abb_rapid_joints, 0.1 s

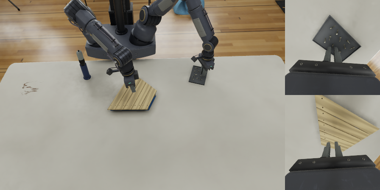R joints -24 60 14 67 -24 63 -51, 525 97 131, -1 15 -99, -100 -9 0, 14. L joints 23 33 -34 102 9 34 49, 327 515 30, 0 0 -100, -96 -27 0, 9. Torso joints 478. Base. Camera 1290 173 1011, -63 -2 -77, 1 100 -4
T_ROB_R: MoveAbsJ [-23.5,59.9,13.8,67.4,-24.3,62.5,-50.9], vmax, fine, tool0;
T_ROB_R: g_MoveTo 14.2;
T_ROB_L: MoveAbsJ [22.6,32.8,-34.5,102.1,9.3,34.0,49.0], vmax, fine, tool0;
T_ROB_L: g_MoveTo 9.1;
Set_torso [478.4];
Set_base [0.0,0.0,0.0];

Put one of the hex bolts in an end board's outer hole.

T_ROB_L: MoveAbsJ [23.0,33.4,-34.2,102.0,9.6,33.5,48.8], vmax, fine, tool0;
T_ROB_L: g_MoveTo 19.1;
Set_base [0.0,-0.2,0.0];
